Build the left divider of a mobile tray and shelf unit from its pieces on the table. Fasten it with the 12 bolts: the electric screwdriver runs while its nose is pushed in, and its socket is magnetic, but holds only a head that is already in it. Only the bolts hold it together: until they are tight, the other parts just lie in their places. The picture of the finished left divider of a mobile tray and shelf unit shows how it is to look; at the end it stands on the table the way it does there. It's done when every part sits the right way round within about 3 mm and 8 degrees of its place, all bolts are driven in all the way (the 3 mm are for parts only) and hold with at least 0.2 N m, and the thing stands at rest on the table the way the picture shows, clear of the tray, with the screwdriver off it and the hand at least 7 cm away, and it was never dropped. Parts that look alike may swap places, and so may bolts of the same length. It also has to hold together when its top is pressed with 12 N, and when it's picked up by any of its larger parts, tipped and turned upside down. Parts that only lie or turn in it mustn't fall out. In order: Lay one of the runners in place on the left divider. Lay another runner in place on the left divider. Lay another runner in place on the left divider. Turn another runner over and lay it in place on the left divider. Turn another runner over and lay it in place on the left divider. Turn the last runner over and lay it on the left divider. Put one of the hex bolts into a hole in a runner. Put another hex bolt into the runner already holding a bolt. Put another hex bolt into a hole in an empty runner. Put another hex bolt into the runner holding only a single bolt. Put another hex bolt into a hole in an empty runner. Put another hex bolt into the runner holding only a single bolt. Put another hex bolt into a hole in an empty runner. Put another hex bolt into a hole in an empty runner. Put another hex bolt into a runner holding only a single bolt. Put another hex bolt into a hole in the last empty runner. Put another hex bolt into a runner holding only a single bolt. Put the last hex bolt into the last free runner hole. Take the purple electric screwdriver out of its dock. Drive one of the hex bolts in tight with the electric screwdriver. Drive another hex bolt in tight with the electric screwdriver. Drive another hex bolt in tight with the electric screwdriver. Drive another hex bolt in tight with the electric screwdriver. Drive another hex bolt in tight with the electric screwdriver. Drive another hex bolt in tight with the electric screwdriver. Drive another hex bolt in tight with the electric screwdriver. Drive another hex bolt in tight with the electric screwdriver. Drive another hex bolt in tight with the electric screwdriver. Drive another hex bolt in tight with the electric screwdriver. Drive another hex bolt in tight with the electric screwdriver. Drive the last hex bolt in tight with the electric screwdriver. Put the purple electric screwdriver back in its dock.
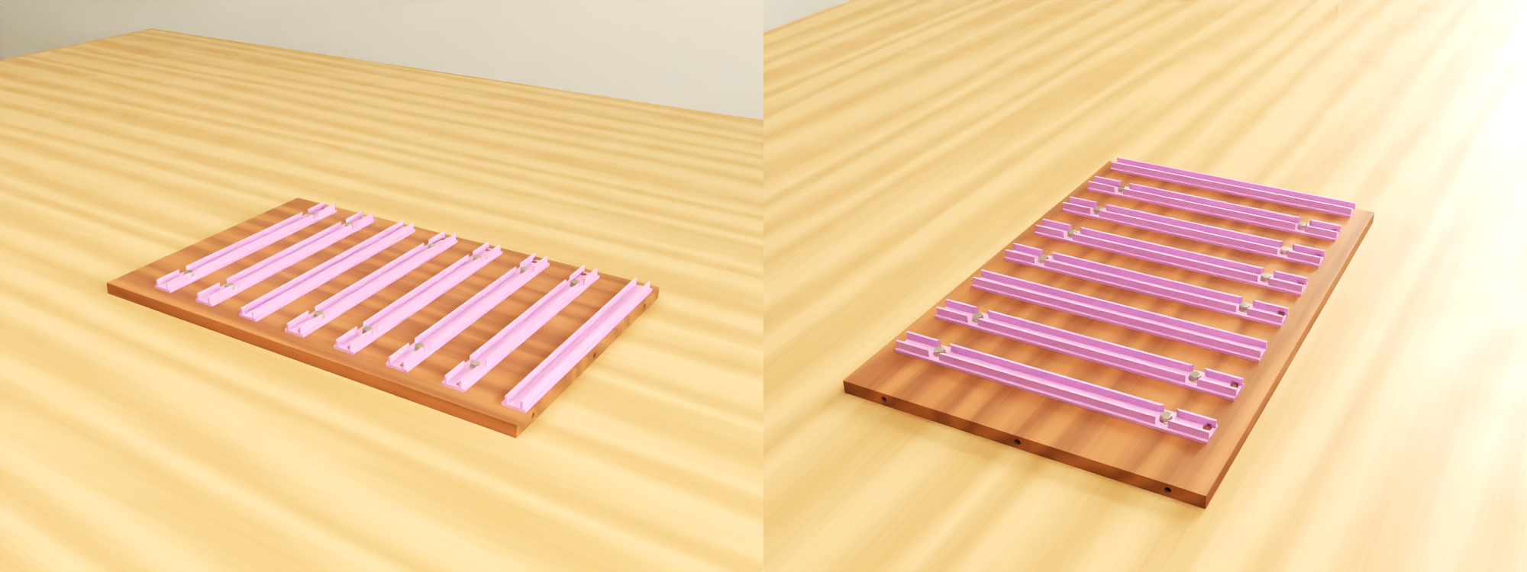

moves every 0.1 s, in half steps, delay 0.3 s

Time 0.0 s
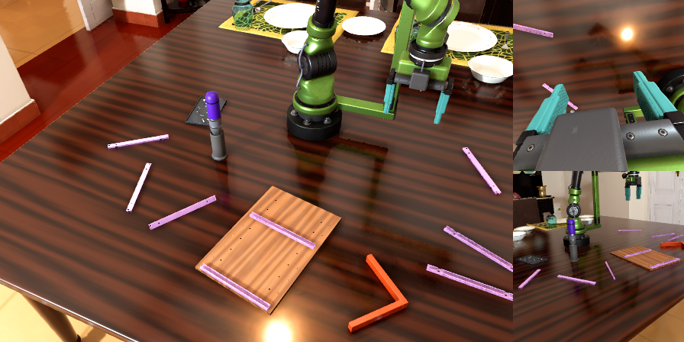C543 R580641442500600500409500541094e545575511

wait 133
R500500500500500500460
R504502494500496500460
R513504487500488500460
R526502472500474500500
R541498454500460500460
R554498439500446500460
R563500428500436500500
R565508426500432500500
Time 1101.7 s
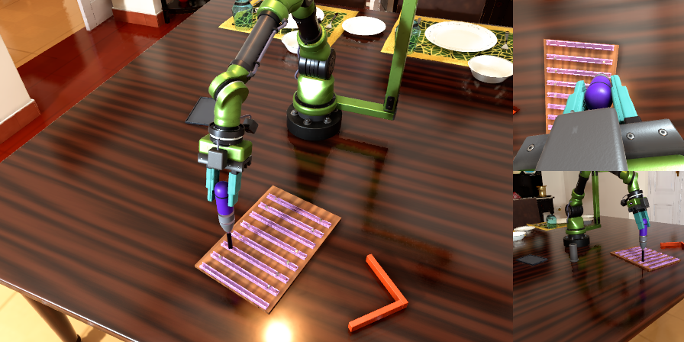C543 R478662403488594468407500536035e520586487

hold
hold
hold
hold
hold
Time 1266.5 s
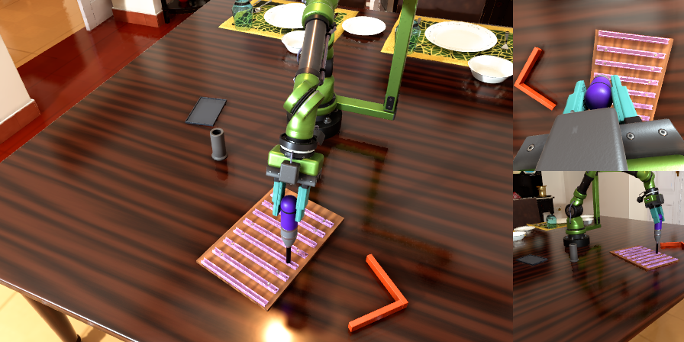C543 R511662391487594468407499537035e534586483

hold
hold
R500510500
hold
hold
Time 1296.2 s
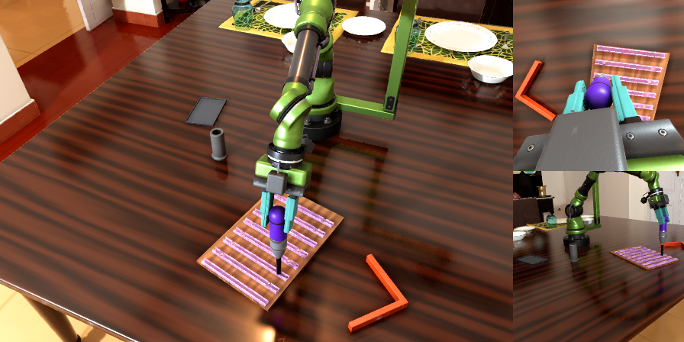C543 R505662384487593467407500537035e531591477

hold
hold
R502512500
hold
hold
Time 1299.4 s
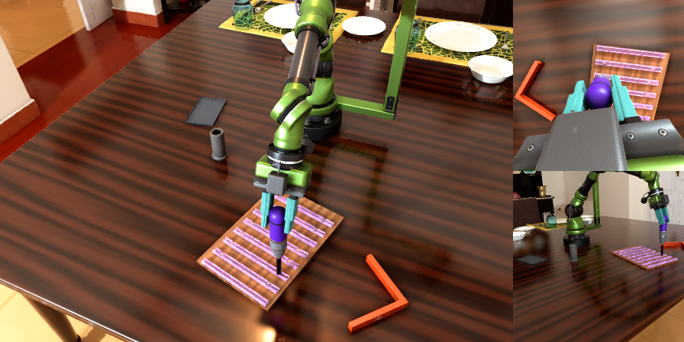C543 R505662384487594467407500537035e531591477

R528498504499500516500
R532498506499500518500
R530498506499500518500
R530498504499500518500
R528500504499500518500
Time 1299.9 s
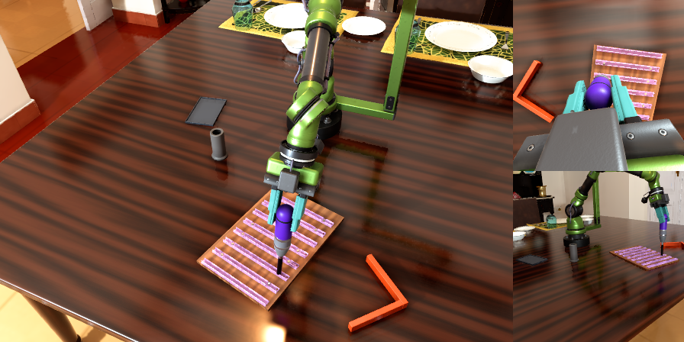C543 R509661385478592466407492537035e536589478

R522500503499500514500
R510498503500500508500
hold
hold
hold
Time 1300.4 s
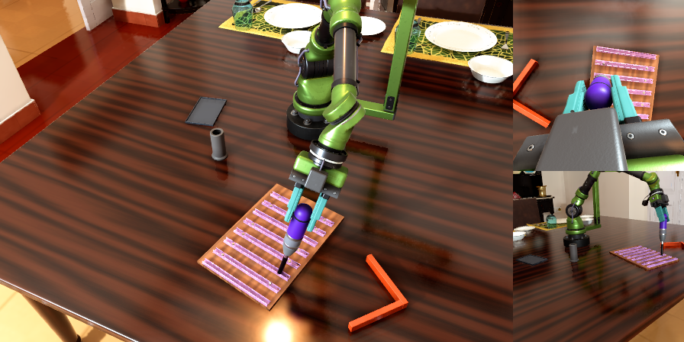C543 R516662386464586464410478537035e545588480

R500498500
R508500500500500508500
R520504501499500516500
R528508504499500522500e548508499
R528510504497500524500
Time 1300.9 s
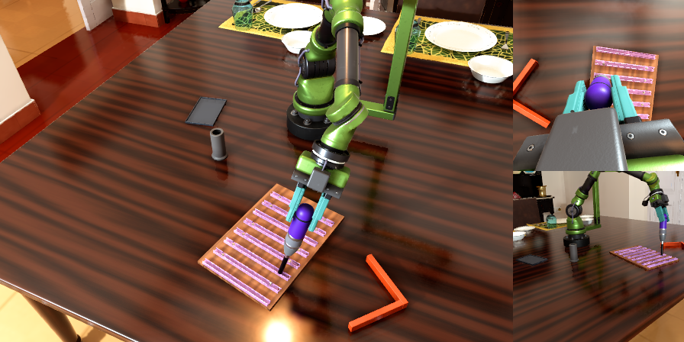C543 R516662386464586464410477537035e545588480

R524510505499500522500
R520510503499500518500
R514510503499500514500
R510508501500500508500
R502504500500500504500
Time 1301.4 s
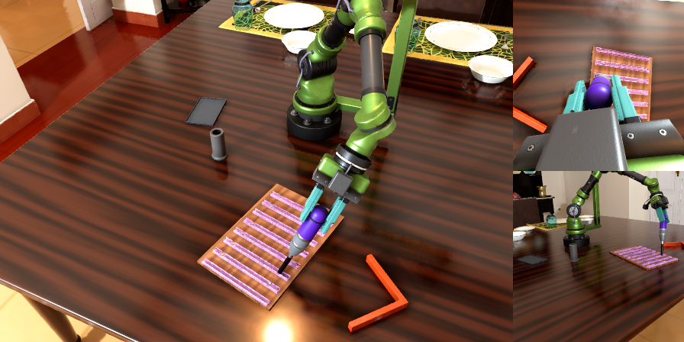C543 R522664386451579463414464538035e555590480

R500500502
R500496502
R504492502
R504490502
R502488502500500498500
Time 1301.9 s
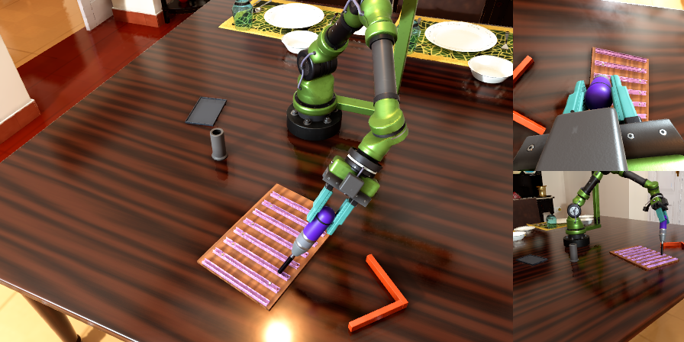C543 R525665387445574462418458538035e559591480

R490484503498498494500
R478482507497494490500
R465482514495490486500
R457482521491488483500
R450484525491488483500
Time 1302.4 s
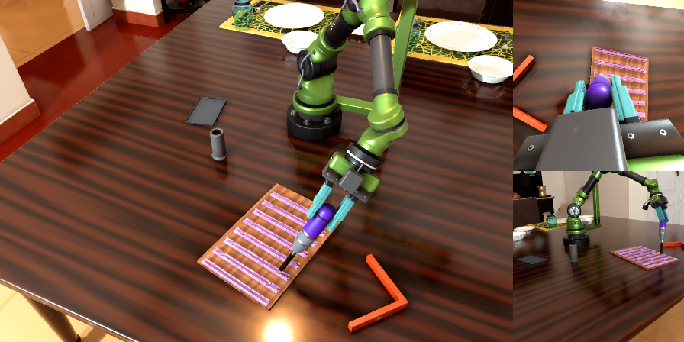C543 R525662387447575462416460538035e557590482

R452488523493488486500
R463492516495490490500
R475494510496494494500
R488496505498496496500
hold
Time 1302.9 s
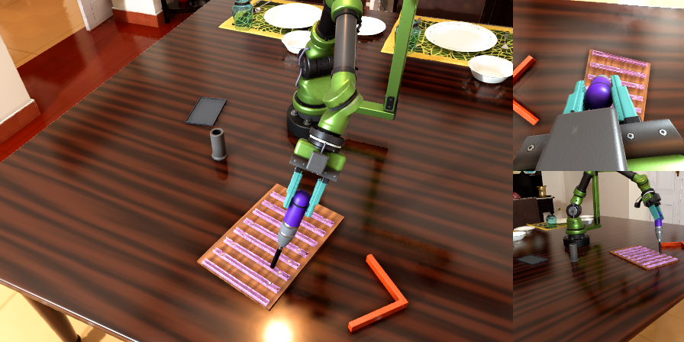C543 R514659392463579452408475530035e545582491

hold
hold
hold
hold
R500498500498500500500
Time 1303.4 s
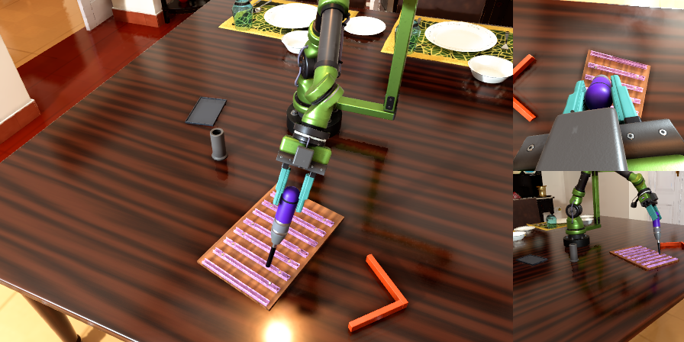C543 R510658394467580449406479527035e542581493

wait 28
R502500494
R505502484
R508504472
R506506462
R504508466
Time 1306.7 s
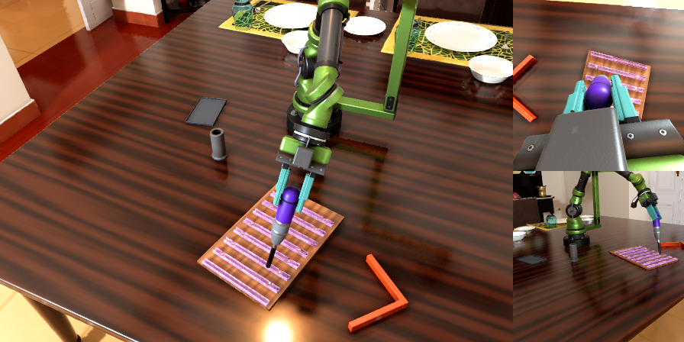C543 R510658393468580449406480528035e542581493

R501506482
R500504494
R500502500
R500502500
R500502500
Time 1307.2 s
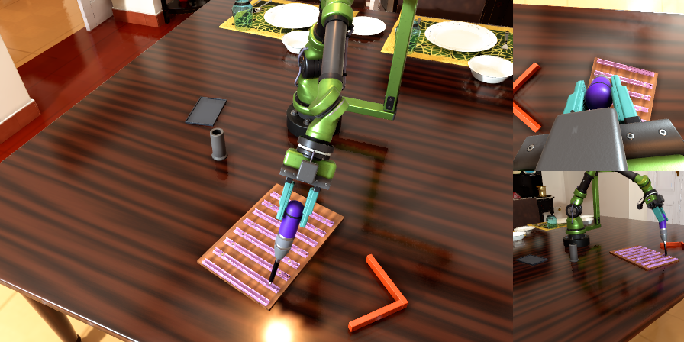C543 R512661386468580449406480528035e542584486

R500504498
hold
R500502500
hold
hold
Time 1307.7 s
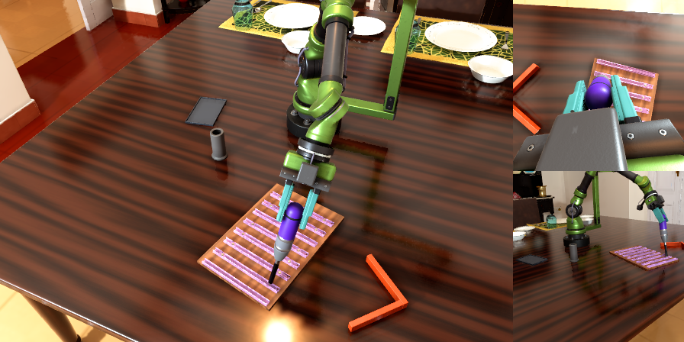C543 R512661386467579449406479528035e543585485

hold
hold
hold
hold
hold
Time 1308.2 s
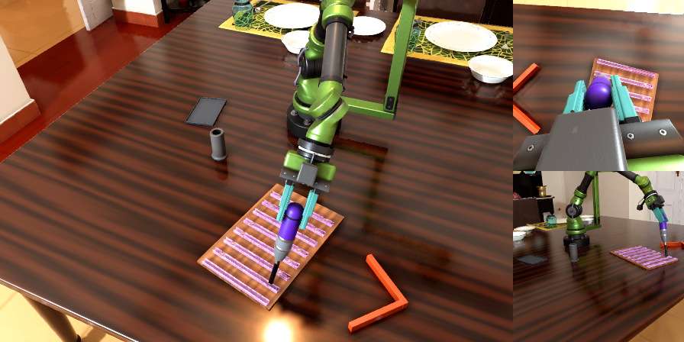C543 R512662386467579449406479528035e543585485

hold
hold
R498500498
R496500496
R494498496
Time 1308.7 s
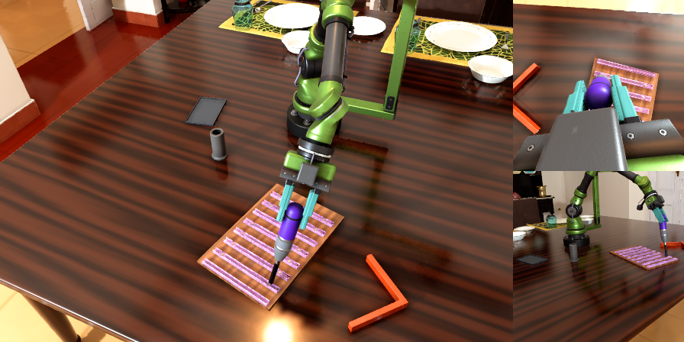C543 R512662386467579449406479528035e543584486

hold
R494498498500500500500
R492496494502500496500
R483494487507500490500
R475492480513500485500
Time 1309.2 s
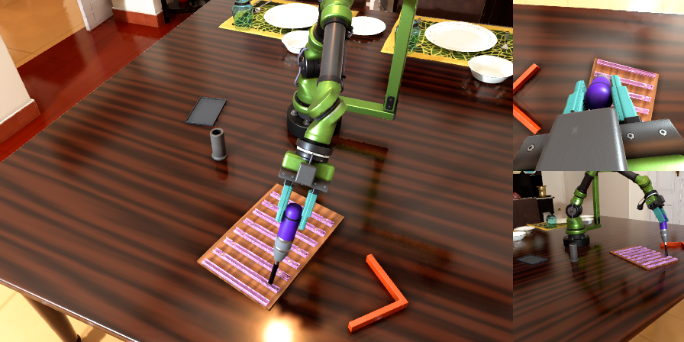C543 R511661385468580449406480527035e542585485

R469492478515500481500
R467492476515500481500
R469494476515500481500
R469498476515500481500
R477498481509500485500
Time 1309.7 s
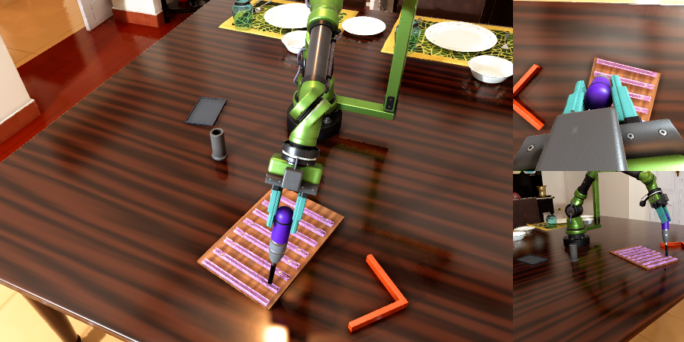C543 R506660382477587457404488526035e535588480

R489498489
R498498496
hold
R500496500500500500500
hold
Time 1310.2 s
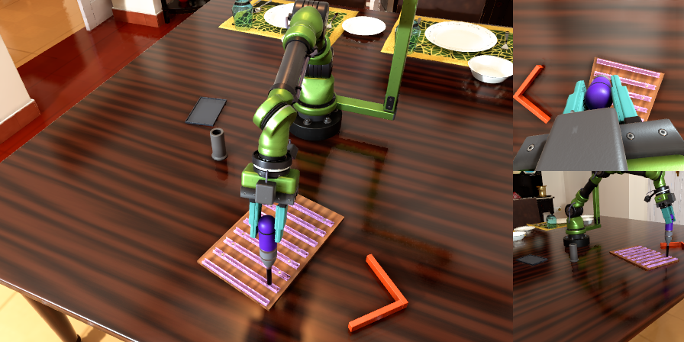C543 R500660377491594466403499525035e526597470

hold
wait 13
R500500502
hold
R500500502
R498500502
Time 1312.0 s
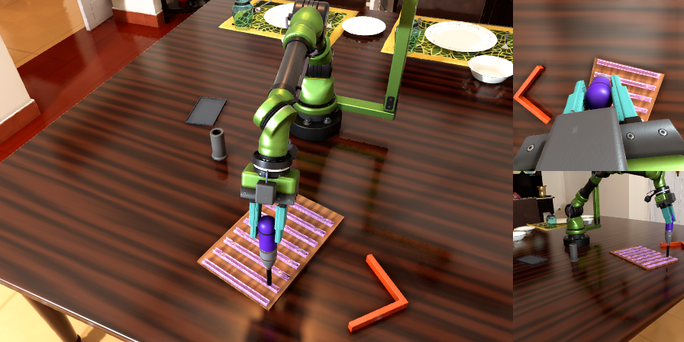C543 R500660377491594466403499525035e526597470

hold
R498502500
R498506500
R498508500
R500510502
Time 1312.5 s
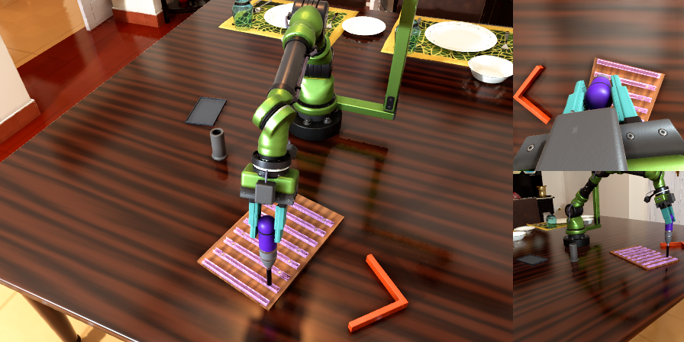C543 R500660377491594466403500525035e526597471

R500512500
R500512500
hold
R500510502
hold
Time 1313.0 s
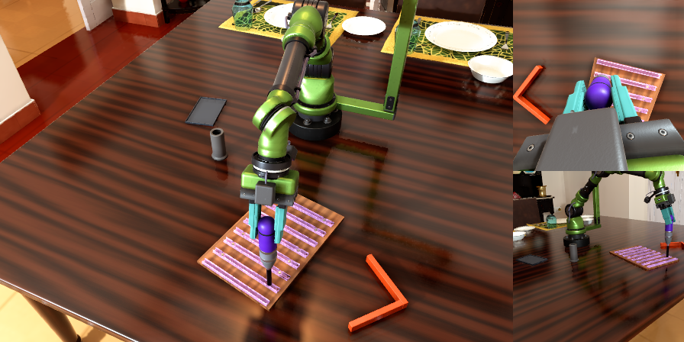C543 R500661377491594466403500525035e526597471

R500510502
hold
hold
hold
hold
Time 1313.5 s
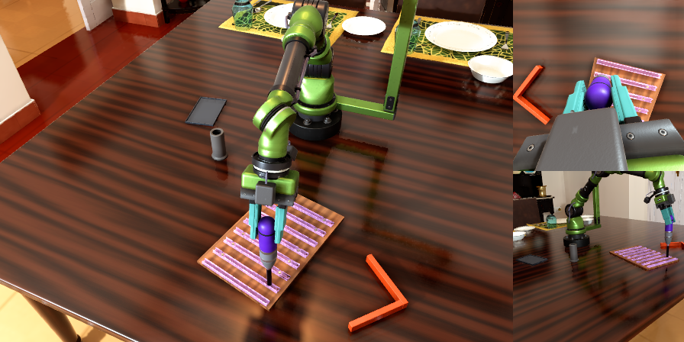C543 R500661377491593466403500525035e526597471

hold
R500510500
hold
R500512500
hold
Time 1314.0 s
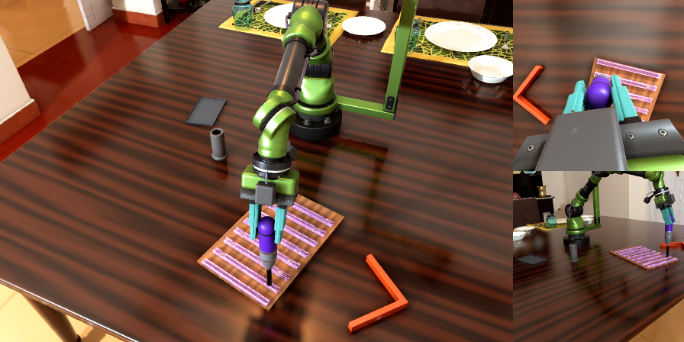C543 R500661377491593466403500525035e526597471

hold
R500512500
hold
hold
hold
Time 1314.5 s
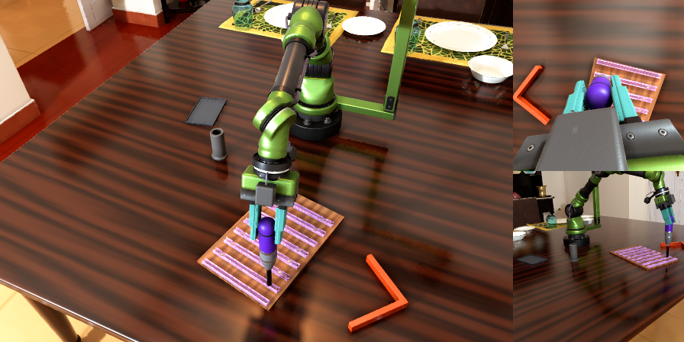C543 R500661377491594466403500525035e526597471

R500512500
hold
hold
R498512500
R500512500
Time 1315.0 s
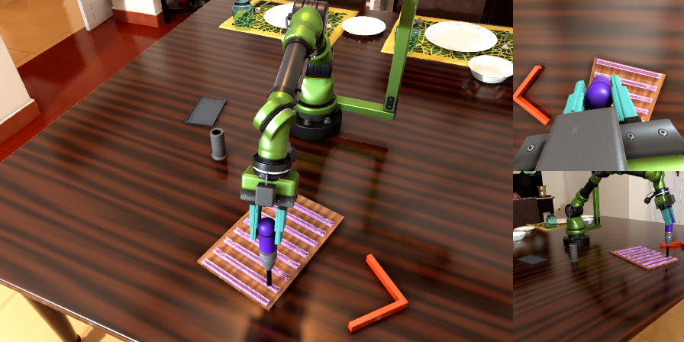C543 R500661377491594466403500525035e526597471

hold
hold
hold
hold
R500512500
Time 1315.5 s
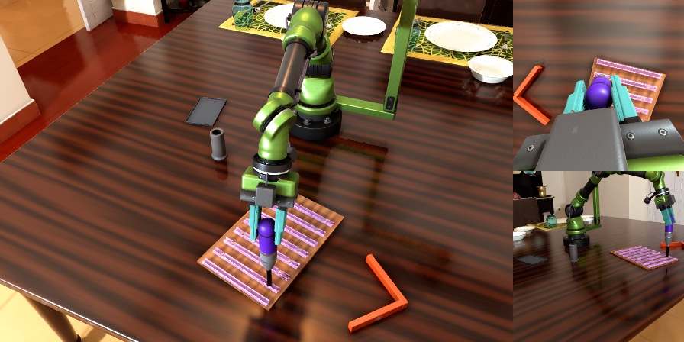C543 R500662377491594466403500525035e526597471

hold
hold
R500512502
hold
R500512500
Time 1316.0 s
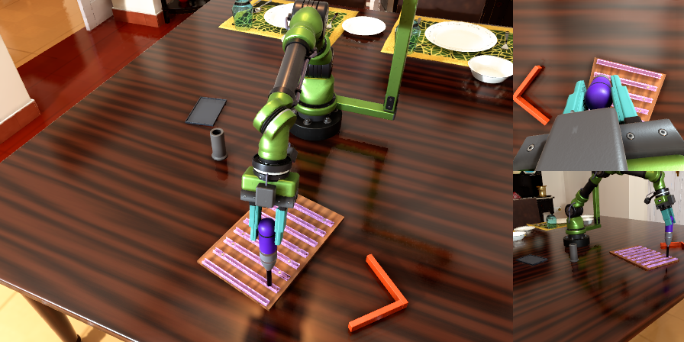C543 R500662377491594466403500525035e526597471

R500512500
hold
hold
hold
hold
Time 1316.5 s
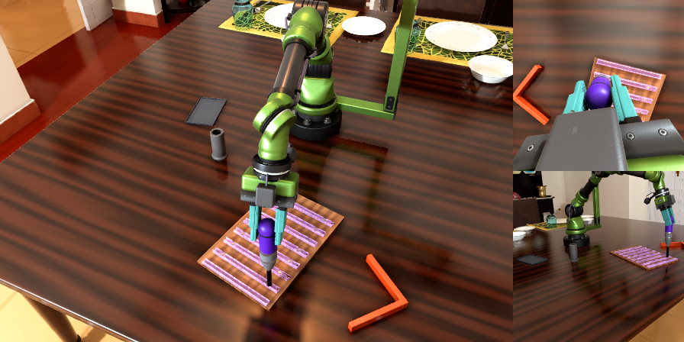C543 R500662377491594466403500525035e526597471

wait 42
R500508500
R500500500
R496496502500500498500
R490498505498500494500
R481500509495500490500
R473502514491500483500
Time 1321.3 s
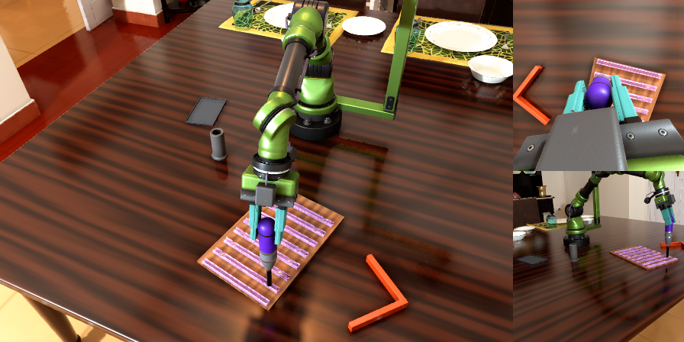C543 R500661377491594466403500525035e526597471

R469502516489502479500
R469504516489502479500
R475504512493500486500
R486502505496500494500
hold
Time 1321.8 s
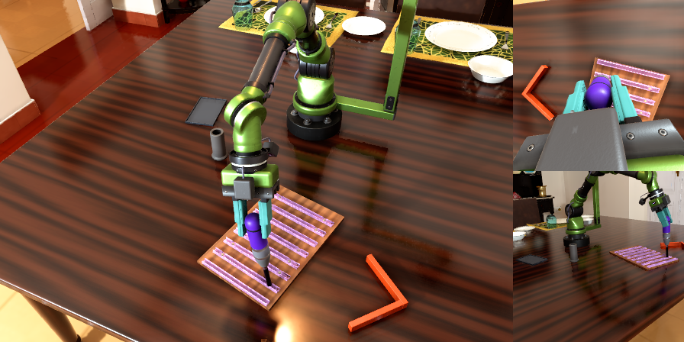C543 R493661380504591459405516525035e519595475

hold
hold
hold
R492502505496500496500
R481506511493500488500
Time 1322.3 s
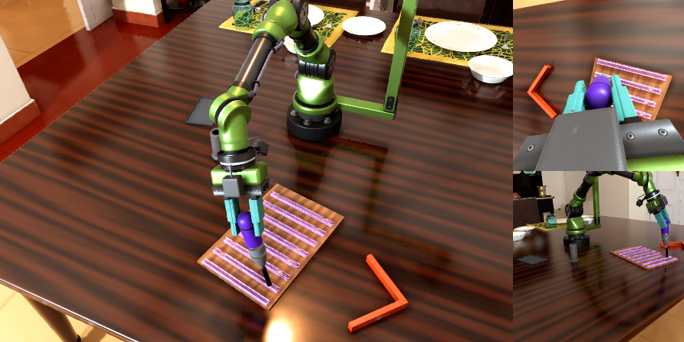C543 R491662381509590457405522524035e515595476

R473510516491500483500
R471514516489500479500
R471514516489500479500
R475514514491500483500
R483510511495500488500
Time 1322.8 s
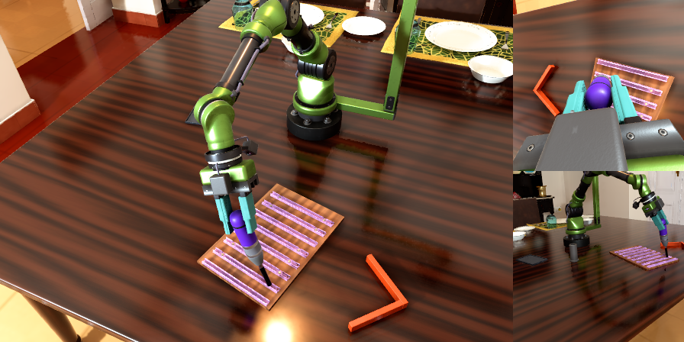C543 R487663383518586452408533522035e510595479

R490508507497500492500
R494504506
R496500504
R498496504
R496490504
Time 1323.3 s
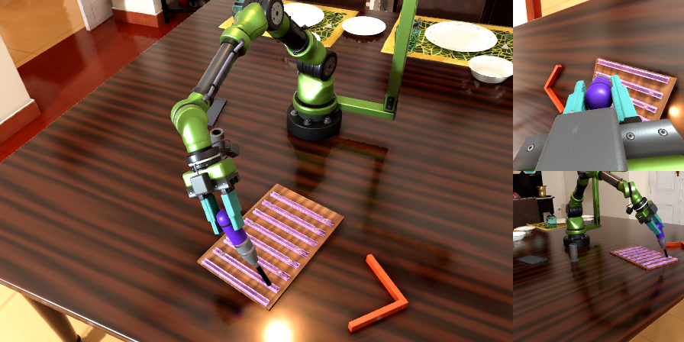C543 R482665386530578446414546520035e502597482

R496484504504500504500
R500480504504502506500
R509466513505506512500
R518452529511510519500
R523442548516514527500
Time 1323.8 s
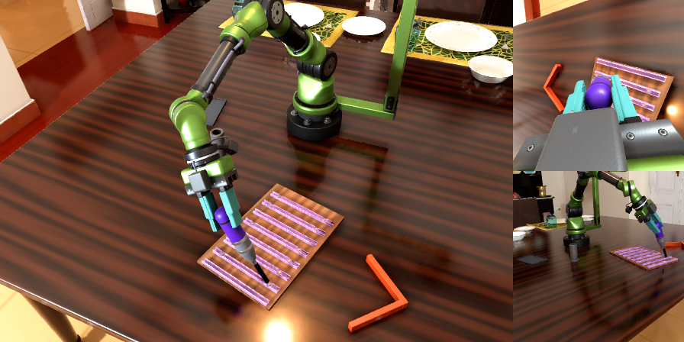C543 R481664387528580447413544521035e502597483

R524442562520520531500
R522444567524524532500
R520448569524524530500
R507454575521526523500
R493464584515528517500
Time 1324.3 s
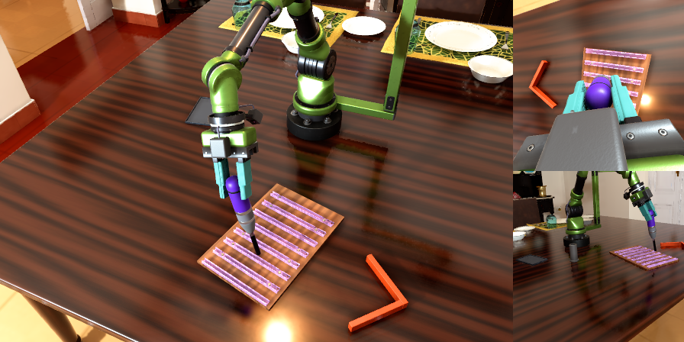C543 R486651398502590456409520537035e517585490

R480474597509528509500
R473478605504528502500
R469480608502528500500
R467482606500528500500
R469482604500528500500
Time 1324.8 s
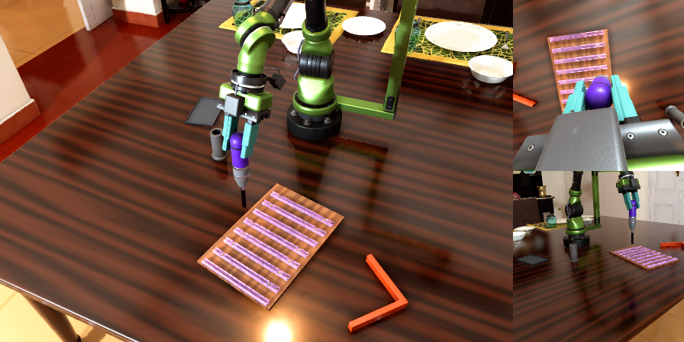C543 R485642420479594472419499559035e530577504

R471482604500530500500
R471484606502530500500
R471486606502528498500
R473486607500528498500
R475486607500528500500
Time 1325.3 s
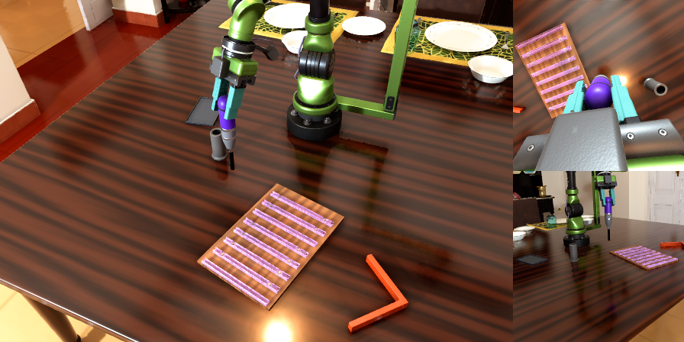C543 R477637448472594478437499578035e536574523

R474488601500524500500
R470492592502516500500
R469500582502508500500
R472510568500500500500
R479522549500496500500
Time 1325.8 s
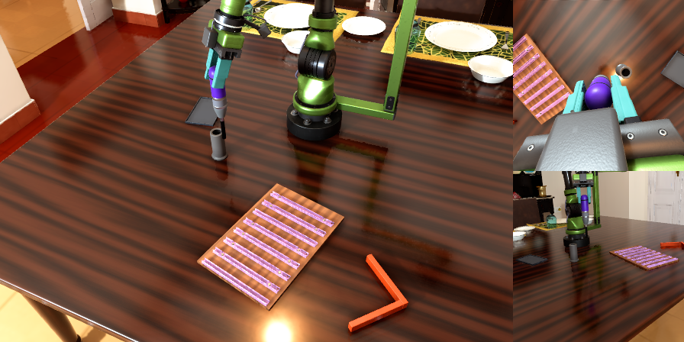C543 R470634475469594485457500590035e543575537

R488534531
R495542518
R500550508500498500500
R500554502
R500554498
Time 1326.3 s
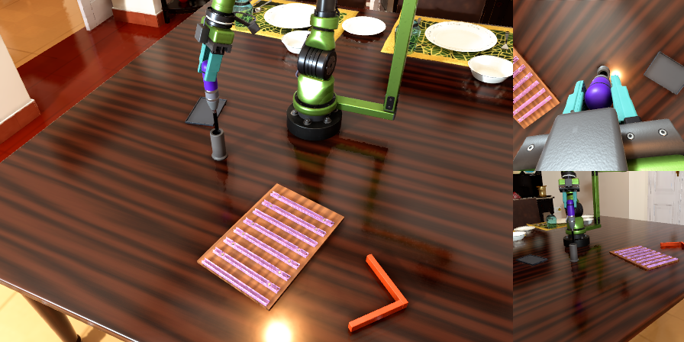C543 R465640489468594486457499590035e546576542

R500552498
R500548500
R502540500
R502532502
R500522502
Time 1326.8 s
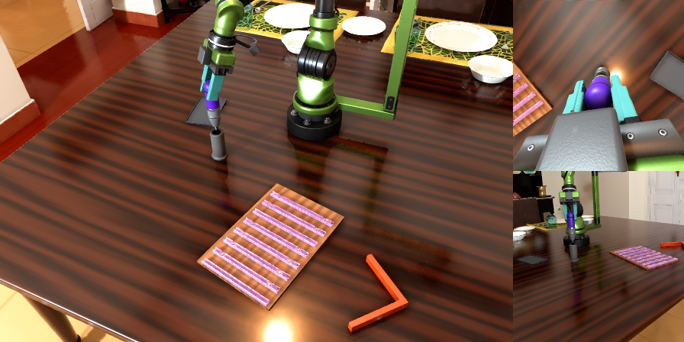C543 R464655489469594485456499590035e544575539

R498512502
R500504500
hold
hold
hold
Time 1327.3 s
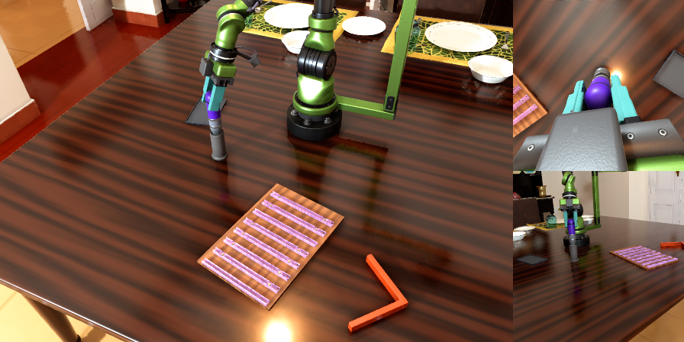C543 R464662489469594485456500590035e542575536

hold
R500502500500500500519
R500500500
hold
hold
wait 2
